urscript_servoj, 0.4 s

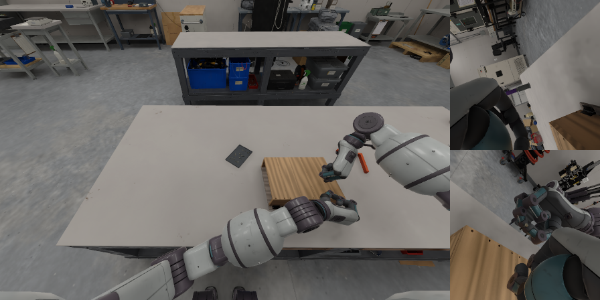R joints 41 62 -25 97 106 -105 -140, 516 -412 132, 15 38 -91, -91 41 1, 0, tips 47 77 128, 30 53 81, 7 50 80. L joints 35 -1 -68 108 16 -40 -81, 414 -440 147, 77 -55 -32, 58 81 2, 0, tips 25 -51 132, 28 -67 134, 9 -54 85. Torso joints 503. Base. Head 0 50. Camera 176 0 708, 64 0 -77, 0 -100 0
servoj([0.7148, 1.0899, -0.4415, 1.6965, 1.8545, -1.8322, -2.4408]) # right
rq_move(255) # right
set_thumb([0.047, 0.077, 0.128]) # right
set_index([0.030, 0.053, 0.081]) # right
set_middle([0.007, 0.050, 0.080]) # right
servoj([0.6022, -0.0248, -1.1791, 1.8791, 0.2790, -0.6923, -1.4133]) # left
rq_move(255) # left
set_thumb([0.025, -0.051, 0.132]) # left
set_index([0.028, -0.067, 0.134]) # left
set_middle([0.009, -0.054, 0.085]) # left
set_torso([0.503])
set_base([0.000, 0.000, 0.0000])
set_head([-0.0006, 0.8744])

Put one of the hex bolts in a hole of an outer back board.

servoj([0.7135, 1.0909, -0.4405, 1.6983, 1.8556, -1.8308, -2.4403]) # right
set_thumb([0.047, 0.080, 0.126]) # right
set_index([0.030, 0.052, 0.081]) # right
set_middle([0.007, 0.050, 0.081]) # right
servoj([0.7258, -0.0767, -1.3046, 1.6889, 0.1509, -0.5065, -1.2387]) # left
set_index([0.027, -0.067, 0.134]) # left
set_base([0.000, 0.000, -0.0001])
